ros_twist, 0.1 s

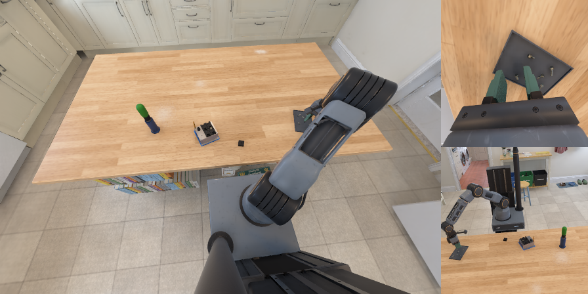R 419 -355 49, -5 14 -99, 91 41 1, 34. Base. Camera 4 159 654, 47 -5 -88, -11 -99 0

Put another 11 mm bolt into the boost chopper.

twist: {linear: {x: 0.000, y: 0.000, z: -0.020}, angular: {x: 0.00, y: 0.00, z: 0.09}}
gripper: {position: 0.013}
cmd_vel: {linear: {x: 0.000, y: 0.000}, angular: {z: 0.00}}
